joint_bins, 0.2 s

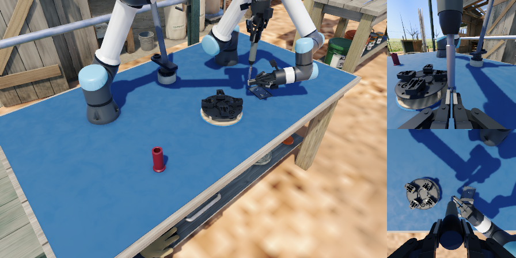R joints 48 28 56 84 90 48, 423 181 334, 0 0 -100, 0 100 0, 35. L joints -11 30 107 62 52 9, 432 200 101, -63 -75 -20, -77 64 0, 3. Camera 1108 -781 788, -57 50 -65, 66 75 0

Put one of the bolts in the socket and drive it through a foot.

128 128 129 129 128 128 76 128 128 128 128 128 128 0
